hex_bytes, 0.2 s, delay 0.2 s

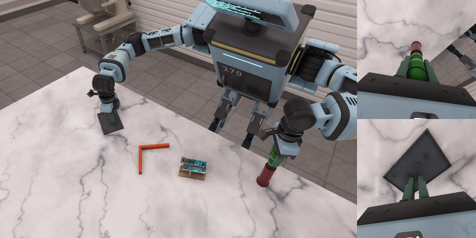R -306 775 764, 0 100 0, 7 0 100, 11. L 334 639 447, 0 100 0, 10 0 100, 35. Base. Camera 798, 1 71 70, 100 -1 0

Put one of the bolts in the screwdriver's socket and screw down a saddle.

7FD7EF82C800800800E6A800800800800800800FFB800800800
